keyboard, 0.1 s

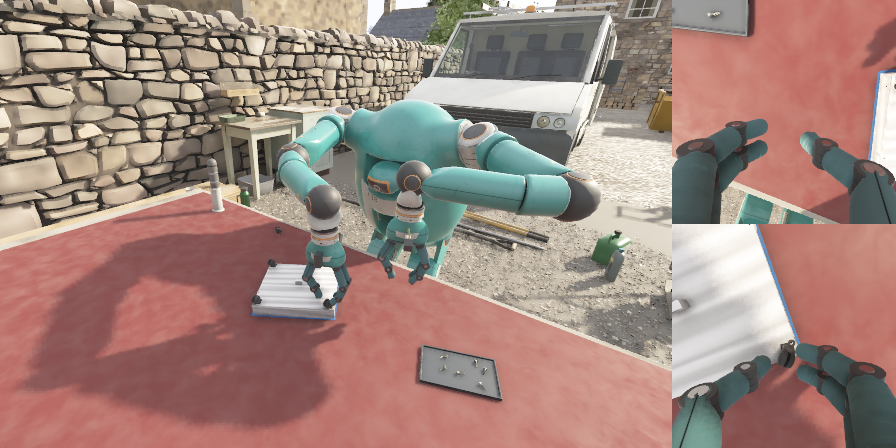R -12 487 644, 4 100 1, 93 -3 -35, 23, tips 0 -21 146, 12 19 146, -12 20 146. L 164 441 664, 0 100 0, -98 0 21, 30, tips 0 24 145, 12 -23 146, -12 -23 147. Base. Camera 1312, 1 43 90, 100 -2 0

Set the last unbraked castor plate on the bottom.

R> r4 x1 L> x1
